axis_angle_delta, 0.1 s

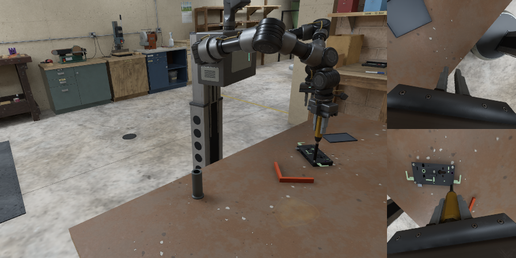R 616 -196 180, 1 3 -100, 86 -50 0, 28. L 441 241 140, 0 0 -100, -99 -17 0, 16. Base. Camera 856 -1283 624, -60 70 -39, 77 63 -5

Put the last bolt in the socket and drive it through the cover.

right position: 0.0 0.0 -0.1; rotation: -0.27 -0.94 0.20 0.1; gripper: 0.0
left position: 0.0 0.0 0.0
base: 0.0 0.0 0.0
